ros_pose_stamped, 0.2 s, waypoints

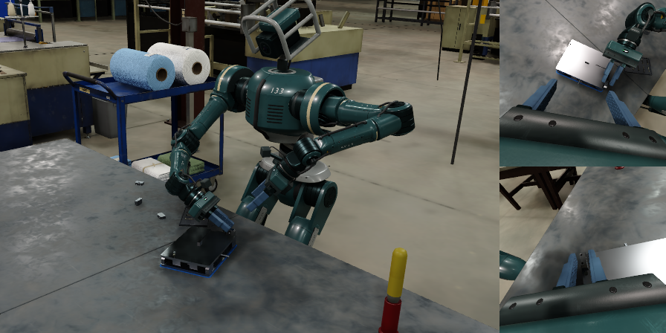R 446 165 67, -34 77 -54, 91 41 0, 21. L 475 299 209, 39 -54 -74, -81 -58 0, 90. Base. Camera 1499 1239 816, -68 -64 -34, -69 72 3
right_pose: {position: {x: 0.4464, y: 0.1648, z: 0.0673}, orientation: {x: -0.479, y: -0.735, z: -0.260, w: 0.403}}
right_gripper: {position: 0.0214}
left_pose: {position: {x: 0.4754, y: 0.2986, z: 0.2090}, orientation: {x: 0.830, y: -0.428, z: 0.318, w: 0.163}}
left_gripper: {position: 0.0900}
base: {forward: 0.0000, left: 0.0000, turn_left: 0.000}

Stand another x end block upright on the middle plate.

right_pose: {position: {x: 0.4511, y: 0.1442, z: 0.0888}, orientation: {x: -0.479, y: -0.733, z: -0.265, w: 0.405}}
right_gripper: {position: 0.0221}
left_pose: {position: {x: 0.4751, y: 0.2989, z: 0.2091}, orientation: {x: 0.832, y: -0.425, z: 0.317, w: 0.165}}
base: {forward: 0.0001, left: -0.0003, turn_left: 0.000}
